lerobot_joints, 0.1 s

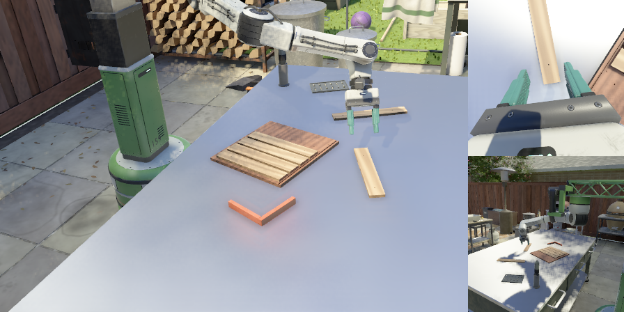R joints 43 83 -105 66 -121 77 99, 941 -182 844, 19 -46 -87, -92 -39 0, 62. Torso joints 415. Base. Camera 1254 -1514 1559, -44 75 -50, 89 45 -10
{"j1.pos": 42.6, "j2.pos": 83.0, "j3.pos": -104.5, "j4.pos": 65.9, "j5.pos": -121.3, "j6.pos": 76.8, "j7.pos": 99.5, "grip.pos": 66, "t1.pos": 415.3, "forward.pos": 0.0, "left.pos": 0.0, "turn_left.pos": 0.0}

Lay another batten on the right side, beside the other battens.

{"j1.pos": 42.5, "j2.pos": 82.7, "j3.pos": -104.5, "j4.pos": 64.8, "j5.pos": -121.4, "j6.pos": 76.2, "j7.pos": 98.7, "grip.pos": 66, "t1.pos": 415.3, "forward.pos": 0.0, "left.pos": 0.0, "turn_left.pos": 0.0}
